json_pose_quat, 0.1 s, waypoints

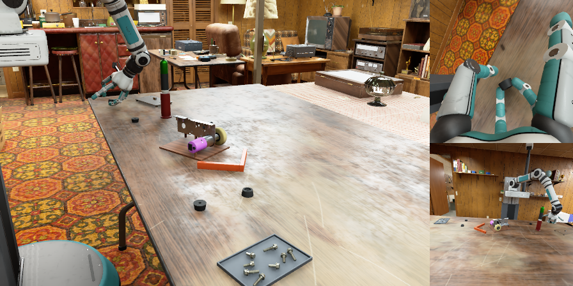R 387 449 41, -57 33 -75, 65 -38 -66, 39, tips 0 -23 143, 106 -34 135, 18 21 145, -20 23 145, -106 -34 135. Base. Camera 177 -1259 437, 37 86 -35, 92 -39 0
{"arm": {"position": [0.387, 0.449, 0.041], "rotation": [0.304, -0.812, -0.467, 0.174], "gripper": 0.039, "thumb": [0.000, -0.023, 0.143], "index": [0.106, -0.034, 0.135], "middle": [0.018, 0.021, 0.145], "ring": [-0.020, 0.023, 0.145], "little": [-0.106, -0.034, 0.135]}, "base": [0.000, 0.000, 0.000]}

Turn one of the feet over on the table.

{"arm": {"position": [0.380, 0.451, 0.035], "rotation": [0.153, -0.854, -0.489, 0.091], "gripper": 0.047, "thumb": [0.000, -0.031, 0.146], "index": [0.113, -0.037, 0.129], "middle": [0.019, 0.026, 0.147], "ring": [-0.017, 0.026, 0.147], "little": [-0.113, -0.037, 0.129]}, "base": [-0.001, 0.000, 0.000]}
